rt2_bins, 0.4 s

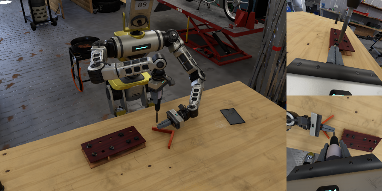R 444 -63 1035, 0 0 -100, 50 -86 0, 34. L 452 -50 863, 0 -98 -19, -100 0 1, 2. Base. Camera 1429 -606 1794, -76 36 -55, 42 91 0

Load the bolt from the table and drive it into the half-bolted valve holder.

0 128 128 128 128 128 128 255 128 128 128 128 128 128 255 128 128 128
